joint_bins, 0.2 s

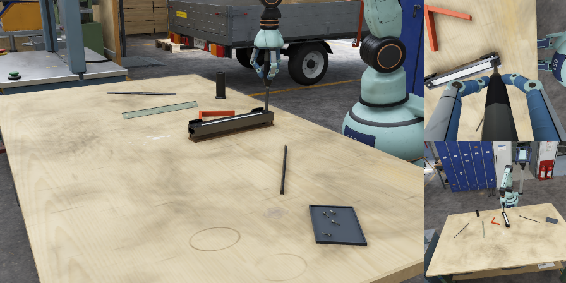R joints 24 -2 119 6 54 -162, 324 -139 176, 0 1 -100, -71 71 0, 23, tips 0 -19 145, 20 9 146, -15 10 145. Torso joints 155. Base. Camera 1169 1115 489, -42 -84 -34, -89 46 -1

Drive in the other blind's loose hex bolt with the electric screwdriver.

127 130 129 128 126 128 15 128 128 128 128 128 128 128 128 128 128 128 128 128
